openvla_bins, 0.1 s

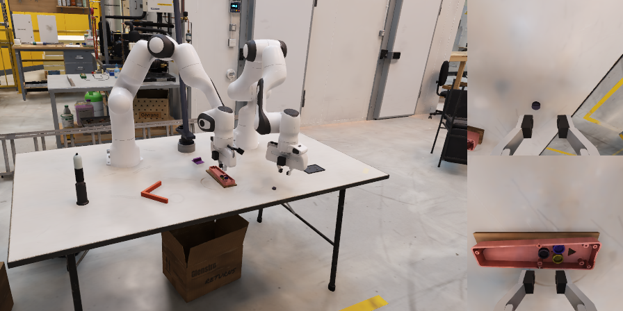R -52 53 1700, -5 93 37, 47 35 -81, 25. L 235 73 1645, -5 93 37, 79 26 -55, 30. Camera 746, 5 -93 -37

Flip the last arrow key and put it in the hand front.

128 128 128 128 128 128 81 122 126 124 128 128 128 94
